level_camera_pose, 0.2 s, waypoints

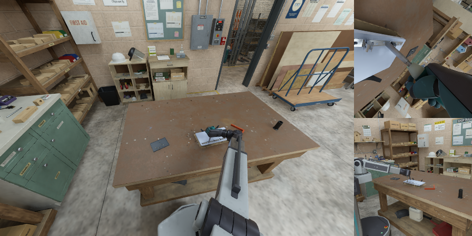R 245 711 667, -41 11 90, -88 20 -43, 0, tips 36 65 101, 19 31 74, 5 28 74, -9 26 68, -21 27 68. Base. Camera 872, 0 67 74, 100 0 0
R561678417459511590412520457000t500500500i500500500m500500500r500500500l500500500 B500500500

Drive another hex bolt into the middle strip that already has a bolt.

R561678417459510591412520458000t498503499i501500494r500500493l503501483
